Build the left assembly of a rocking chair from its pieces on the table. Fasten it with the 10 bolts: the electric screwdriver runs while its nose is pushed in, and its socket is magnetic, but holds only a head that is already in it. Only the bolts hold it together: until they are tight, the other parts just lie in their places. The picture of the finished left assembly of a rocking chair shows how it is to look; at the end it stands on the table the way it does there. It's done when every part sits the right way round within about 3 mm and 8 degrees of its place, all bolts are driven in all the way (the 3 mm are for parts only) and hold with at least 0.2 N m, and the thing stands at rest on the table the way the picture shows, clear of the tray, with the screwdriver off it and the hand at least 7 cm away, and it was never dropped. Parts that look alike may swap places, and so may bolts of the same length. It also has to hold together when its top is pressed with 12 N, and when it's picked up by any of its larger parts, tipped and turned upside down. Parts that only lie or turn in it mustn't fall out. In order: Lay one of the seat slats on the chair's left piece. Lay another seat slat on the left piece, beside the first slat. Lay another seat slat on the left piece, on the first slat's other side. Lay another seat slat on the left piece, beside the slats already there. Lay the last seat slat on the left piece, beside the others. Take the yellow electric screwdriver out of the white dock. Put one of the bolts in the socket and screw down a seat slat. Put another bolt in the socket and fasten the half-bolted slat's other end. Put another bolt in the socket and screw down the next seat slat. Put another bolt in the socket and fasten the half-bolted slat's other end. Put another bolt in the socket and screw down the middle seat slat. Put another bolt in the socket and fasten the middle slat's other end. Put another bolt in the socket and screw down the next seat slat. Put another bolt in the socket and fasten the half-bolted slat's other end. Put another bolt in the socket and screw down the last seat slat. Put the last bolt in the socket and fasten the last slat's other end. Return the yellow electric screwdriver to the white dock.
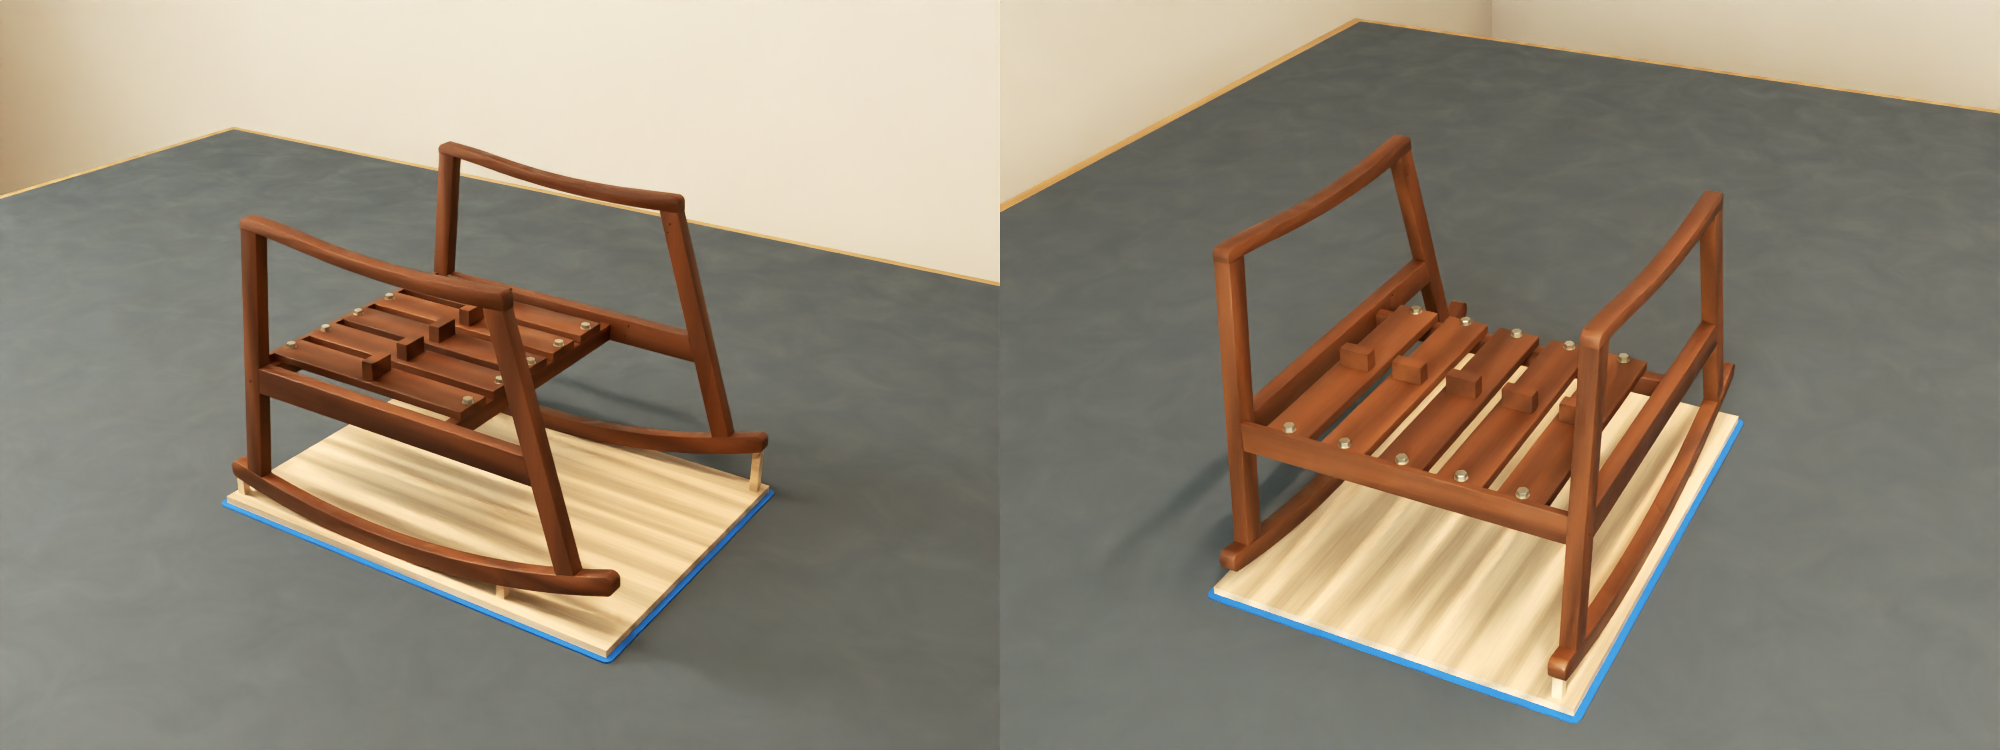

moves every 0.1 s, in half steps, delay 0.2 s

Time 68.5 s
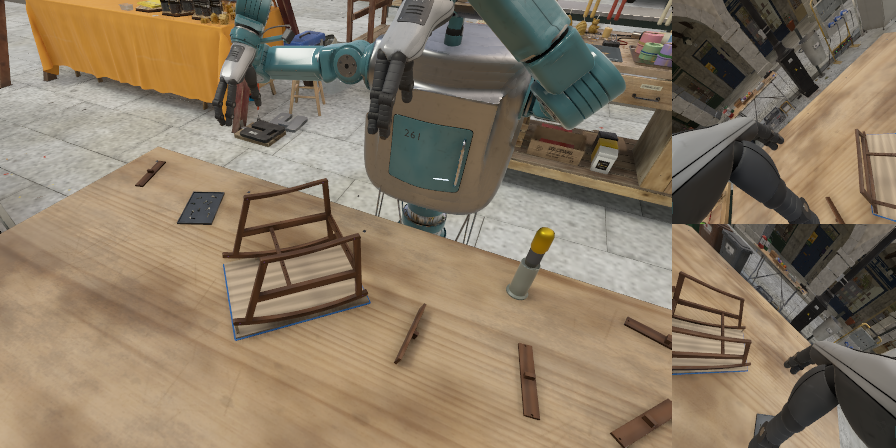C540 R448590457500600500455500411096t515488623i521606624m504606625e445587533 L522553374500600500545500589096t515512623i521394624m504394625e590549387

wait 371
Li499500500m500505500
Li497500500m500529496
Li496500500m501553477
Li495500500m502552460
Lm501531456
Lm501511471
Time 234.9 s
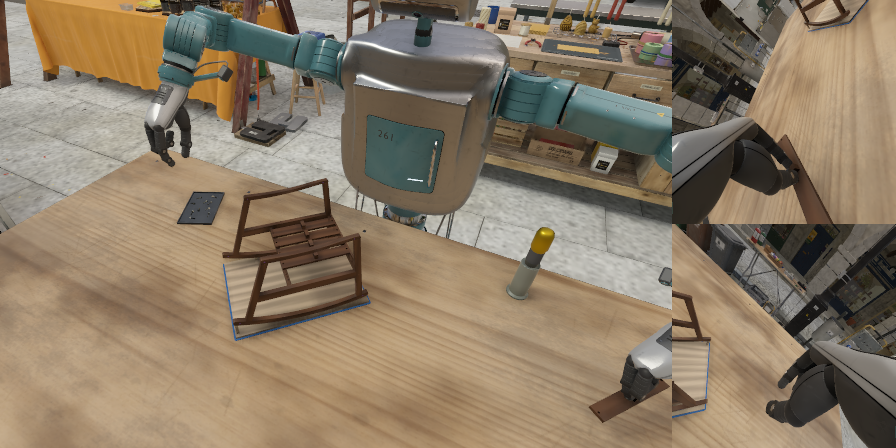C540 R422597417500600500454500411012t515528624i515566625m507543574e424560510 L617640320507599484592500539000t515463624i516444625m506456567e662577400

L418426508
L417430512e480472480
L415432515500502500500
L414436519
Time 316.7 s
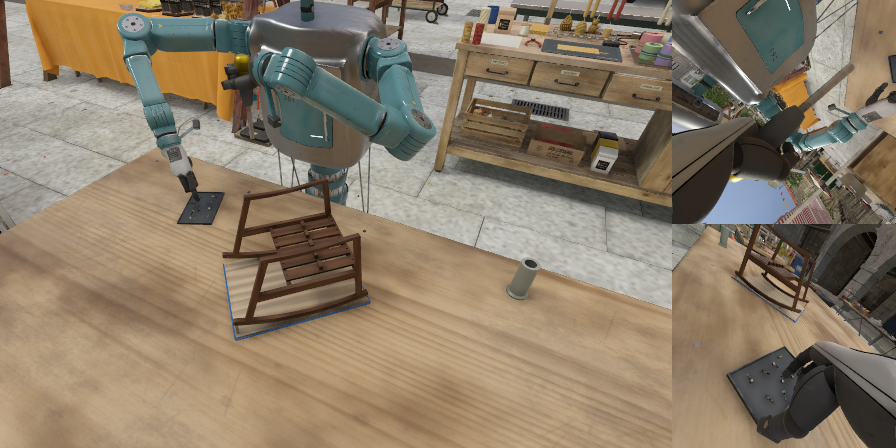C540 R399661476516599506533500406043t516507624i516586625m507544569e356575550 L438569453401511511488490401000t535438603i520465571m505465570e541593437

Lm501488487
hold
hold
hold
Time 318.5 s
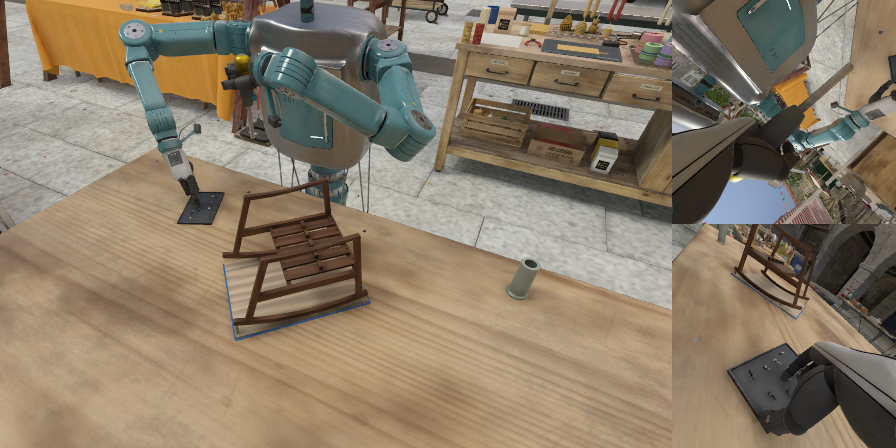C540 R399663476517598505532500405031t516515624i516578625m507544564e356579551 L438569453401511511488490401000t535438603i520464571m506465570e541593436

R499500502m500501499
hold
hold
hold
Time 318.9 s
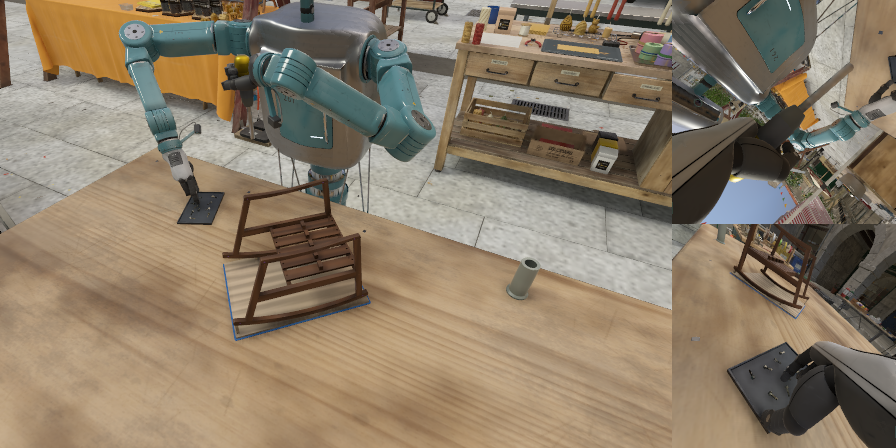C540 R399663476516598506532500405031t516516624i516578625m507545563e356579551 L438569452401511511488490401000t535438603i520464571m506465570e541593436

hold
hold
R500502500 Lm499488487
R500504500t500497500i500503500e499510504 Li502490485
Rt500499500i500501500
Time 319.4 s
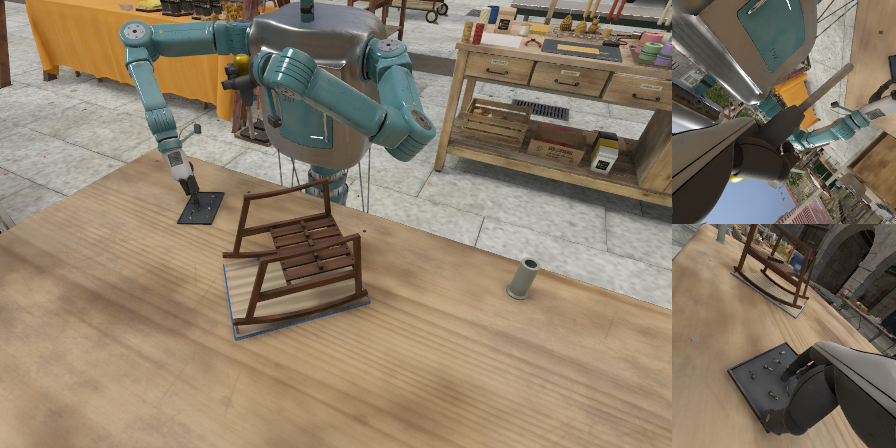C540 R399663476517598506531500405031t516516624i516578625m507545563e356579551 L438569453401511511488490401000t535438603i520464571m505465570e541593436

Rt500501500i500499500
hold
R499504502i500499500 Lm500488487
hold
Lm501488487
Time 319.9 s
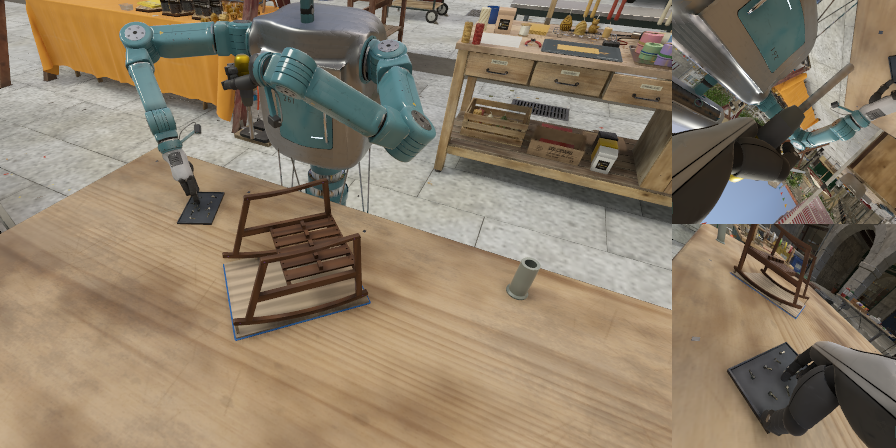C540 R399664476516598506532500405031t516516624i516578625m507545563e356580551 L438569453401511511488490401000t535438603i520464571m505465570e541594436

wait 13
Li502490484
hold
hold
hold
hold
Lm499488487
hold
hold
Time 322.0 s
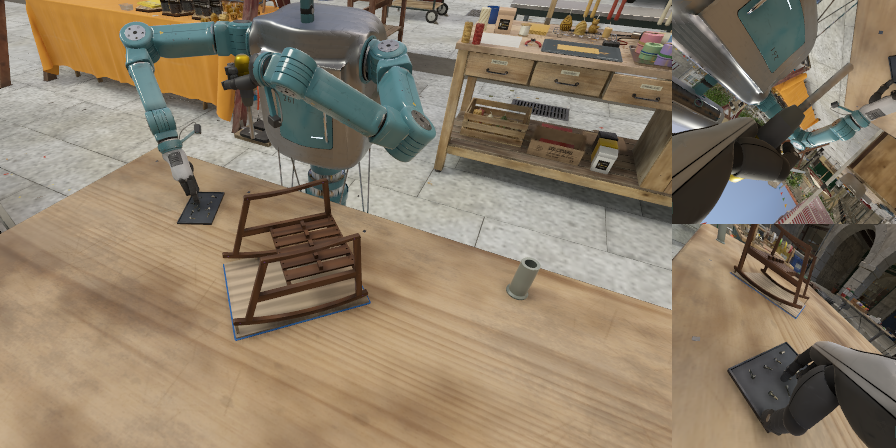C540 R399664476516598506532500405031t516516624i516578625m507545563e356580551 L438569453401511511488490401000t535438603i520465571m505465570e541594436

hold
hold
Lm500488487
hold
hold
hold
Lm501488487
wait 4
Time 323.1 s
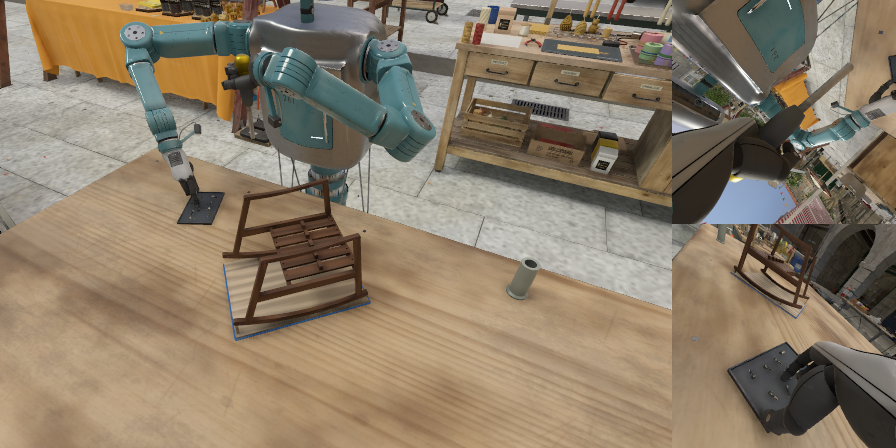C540 R399664476516598506532500405031t516516624i516578625m507545563e356580551 L438569453401511511488490401000t535438603i520464571m506465570e541594436

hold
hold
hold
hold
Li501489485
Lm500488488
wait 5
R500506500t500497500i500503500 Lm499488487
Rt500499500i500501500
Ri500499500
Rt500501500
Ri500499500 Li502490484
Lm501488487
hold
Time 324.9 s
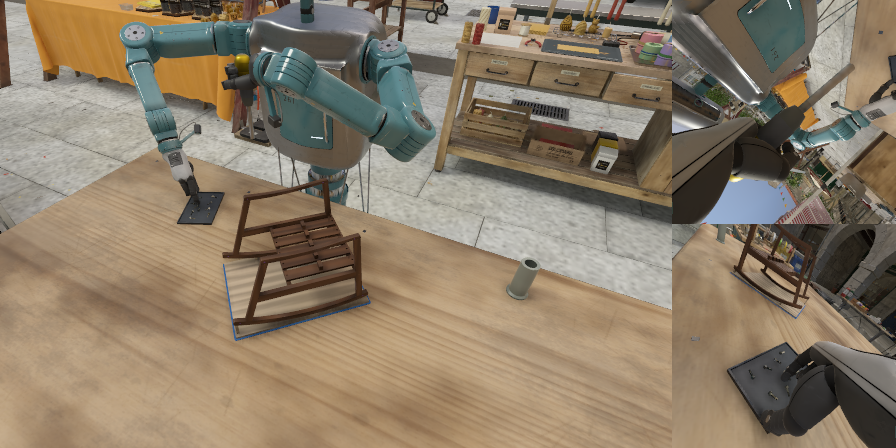C540 R399664476516598506532500405032t516515624i516578625m507545563e356580551 L438569453401511511488490401000t535438603i519464571m505465570e541594436

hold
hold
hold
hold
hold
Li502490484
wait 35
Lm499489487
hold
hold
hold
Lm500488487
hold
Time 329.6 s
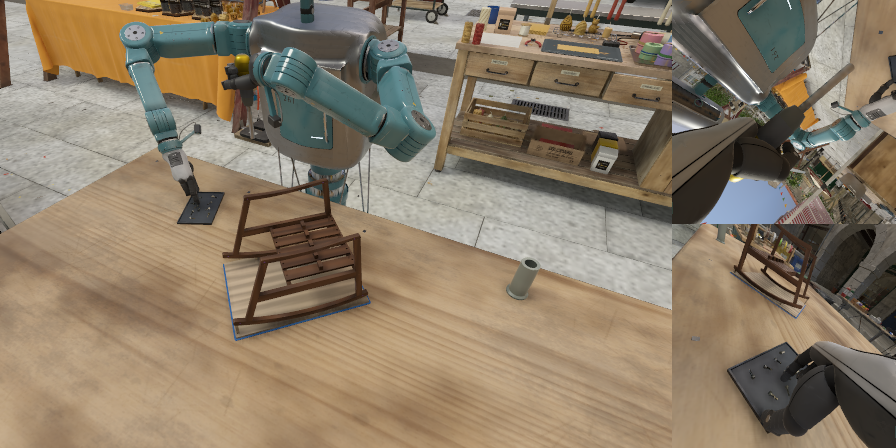C540 R399664476516598506532500405031t516516624i516578625m507545563e356580551 L438569453401511511488490401000t535438603i520465571m505465570e541594436

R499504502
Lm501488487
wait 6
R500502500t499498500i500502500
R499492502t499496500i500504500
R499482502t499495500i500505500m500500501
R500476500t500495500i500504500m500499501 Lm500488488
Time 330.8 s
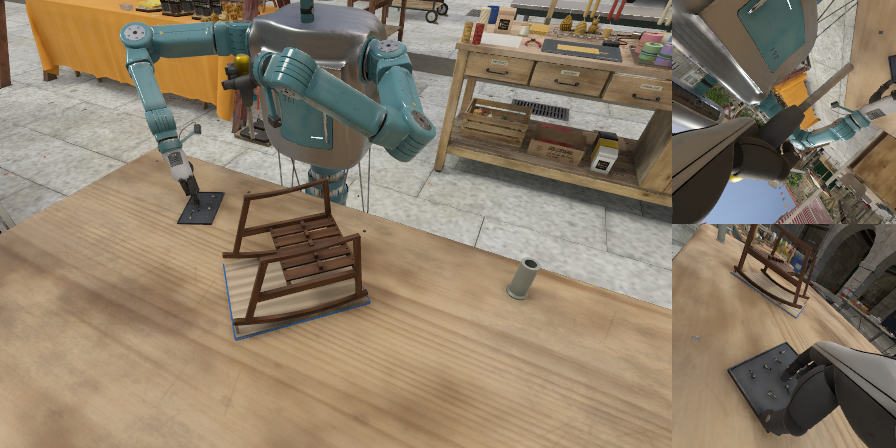C540 R399663476516598506532500405034t516514624i516580625m507545563e356580552 L438569453401511511488490401000t535438603i520465571m506465570e541594436

R500480500i500503500m500499502
R500488500t500497500m500499503
R502494501i500502500
Rm500500503
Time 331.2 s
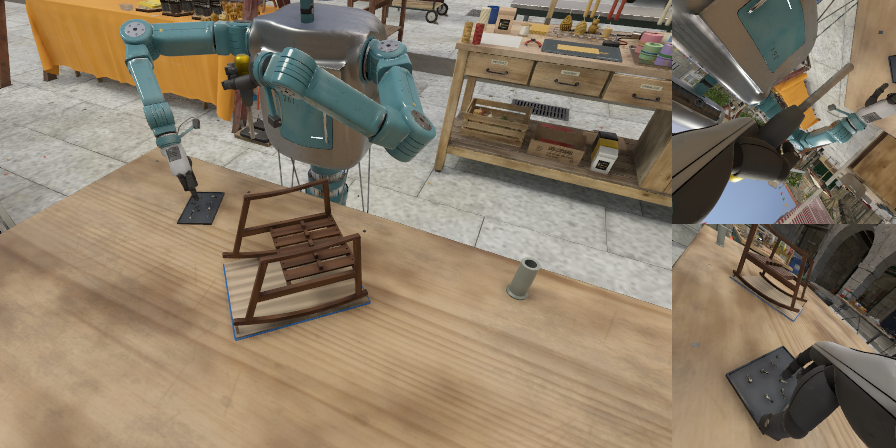C540 R399659476516598505531500405040t516509624i516584625m507544565e355579554 L438569453401511511488490401000t535438603i520465571m506465570e541594436

Rt500499500
hold
Rm500500501
R500500500
Rm500500501 Li502489485
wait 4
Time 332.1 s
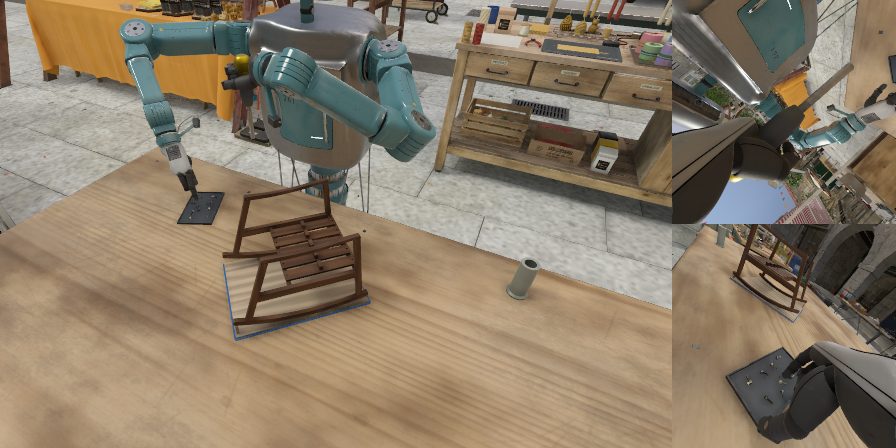C540 R399659476517598505532500405043t516508624i516586625m507544569e355579554 L438569453401511511488490401000t535438603i520464571m505465570e541594436

Ri500501500
hold
hold
hold
hold
hold
hold
hold
hold
hold
hold
hold
Lm499489487
hold
hold
hold
Li502490484
Lm500488487
hold
Lm501488487
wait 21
Lm500488488
hold
hold
hold
hold
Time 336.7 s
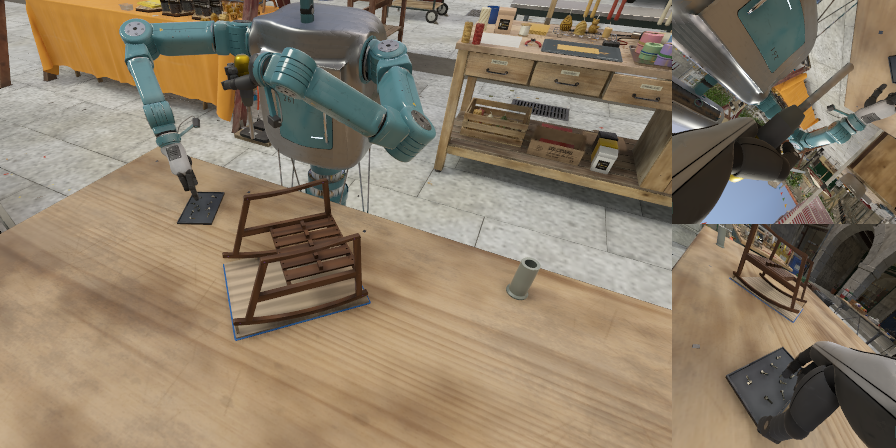C540 R399659476517598505532500405043t516508624i516586625m507544569e355579554 L438569453401511511488490401000t535438603i519464571m505465570e541594436

Li501489484
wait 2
R500496500
R501492498500498500500
R501496498
R499510497500498500500
R500516500
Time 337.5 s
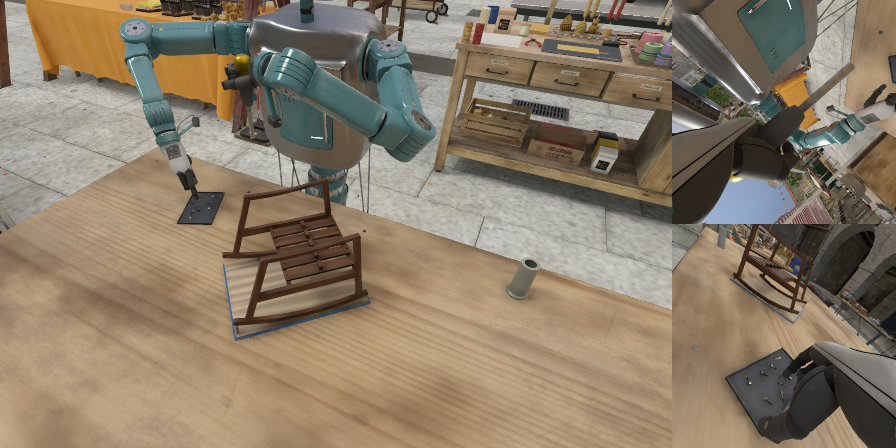C540 R400658476516598506532500405043t516508624i516586625m507544569e355578553 L438569453401511511488490401000t535438603i519464571m505465570e541594436

R500514500
Li502490484
R500502500
hold
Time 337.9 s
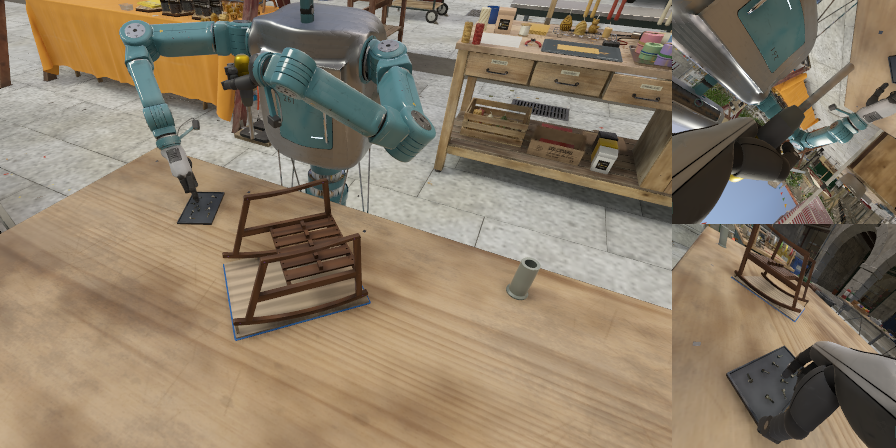C540 R399661476517598506533500406043t516508624i516586625m507544569e355579553 L438569453401511511488490401000t535438603i519464571m505465570e541594436

hold
Lm500488487
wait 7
R500502500t500502500i500498500
R498506499t500506500i500494500m500500499
R498508499t500507500i500492500m500500497 Li502490485
R500510500500502500500t500506500
R502510501m500500497
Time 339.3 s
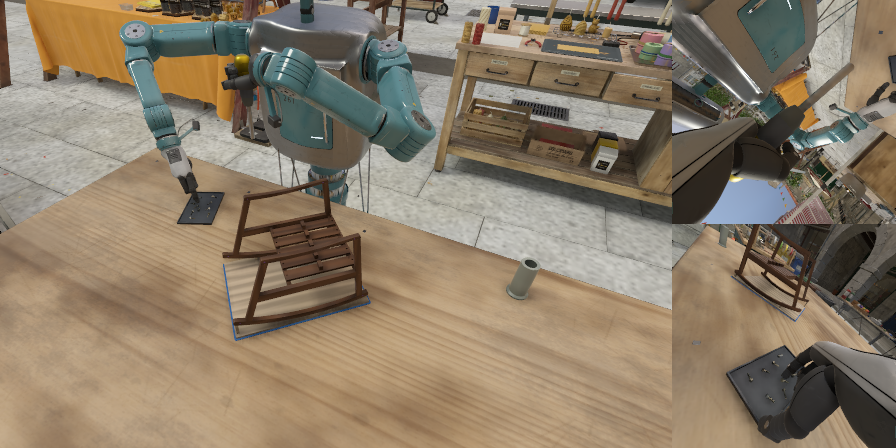C540 R399661475517598506533500406038t516511624i516582625m507544568e355580552 L438569453401511511488490401000t535438603i520464571m505465570e541594436

R502512501m500500497
R500512500500502500500
R500510500m500501498
R499500502500500500500
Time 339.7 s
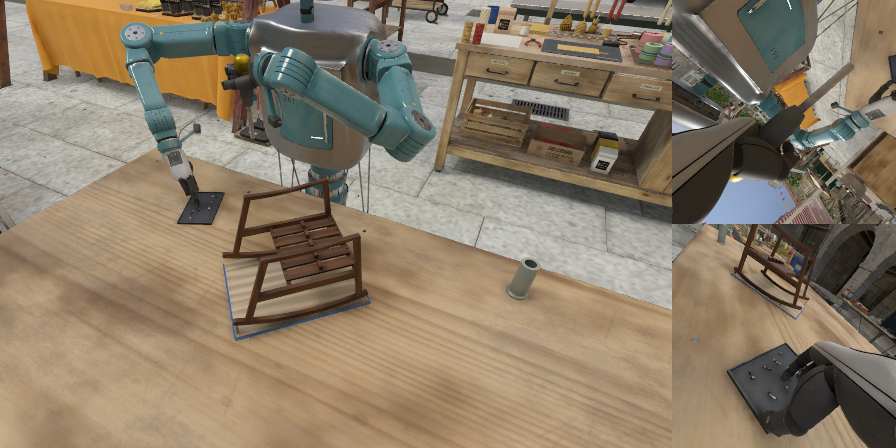C540 R399664475517598506532500405031t516516624i516578625m507544564e356581552 L438569453401511511488490401000t535438603i520464571m505465570e541594436

hold
hold
hold
hold
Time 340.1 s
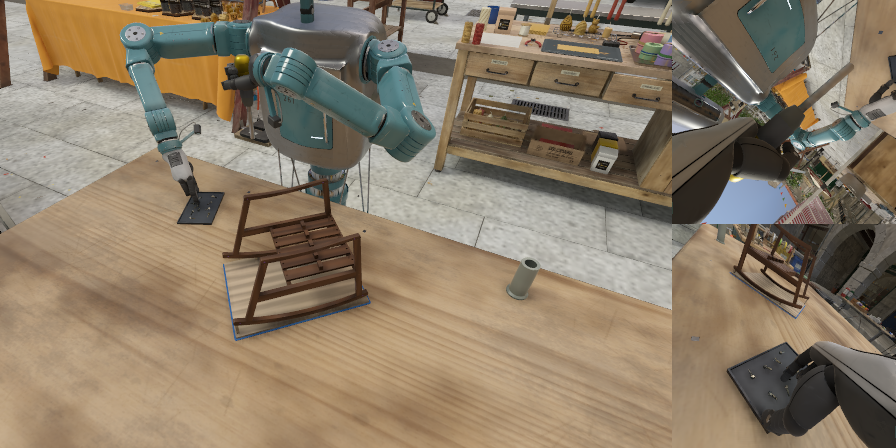C540 R399664475517598506532500405031t516516624i516578625m507545563e356581552 L438569453401511511488490401000t535438603i520464571m505465570e541594436

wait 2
R500502500
R500504500t500497500i500503500
R500506500t500499500i500501500
Ri500499500
hold
Ri500499500
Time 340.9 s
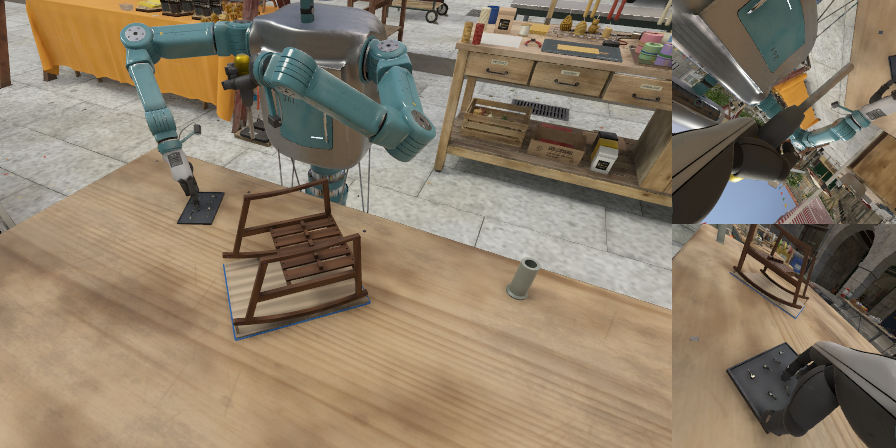C540 R399664475517598505531500405032t516515623i516580625m507545563e356581552 L438569453401511511488490401000t535438603i520464571m505465570e541594436

hold
hold
hold
hold
Li502490484
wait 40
R501506503t500497501i500503500
Rt500500501i500501500 Lm501489487
R501508503i500499500
hold
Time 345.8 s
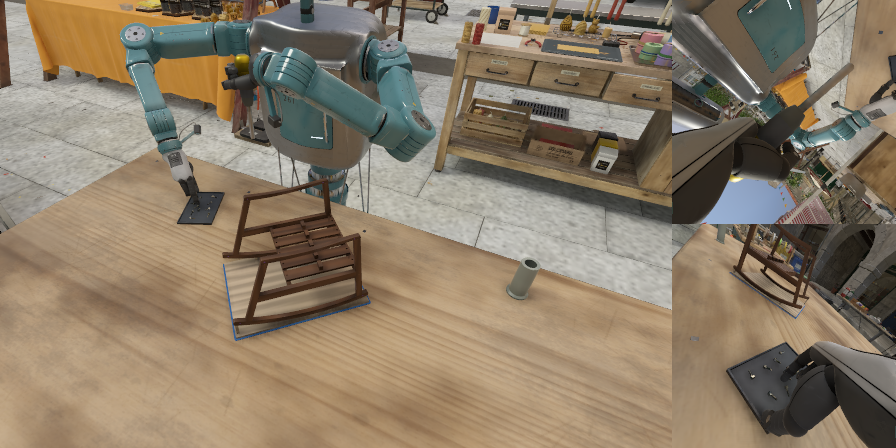C540 R399664475516598506532500405032t516515624i516579625m507545563e356581552 L438569453401511511488490401000t535438603i520465571m505465570e541594436

Ri500499500
Lm500488487
hold
hold
hold
Li502489485
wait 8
Lm499488488
hold
hold
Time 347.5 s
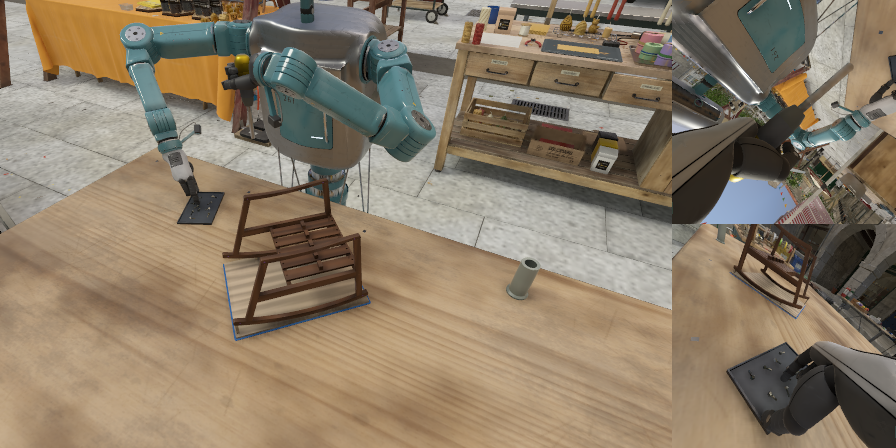C540 R400664475516599506532500405032t515515624i516578625m507545563e356581551 L438569453401511511488490401000t535438603i520464571m506465570e541594436

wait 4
Lm501488487
hold
hold
hold
Li501489484
